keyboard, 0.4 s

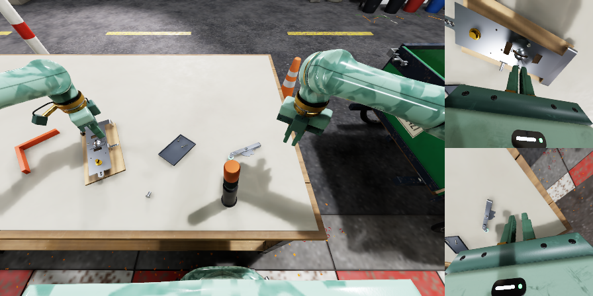R 199 403 317, 0 100 0, 87 0 -50, 14. L -417 460 388, 1 100 1, -62 0 79, 5. Base. Camera 525, 0 81 58, 100 0 0

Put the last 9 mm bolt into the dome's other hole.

L> d1 f3 s1 l1 x5
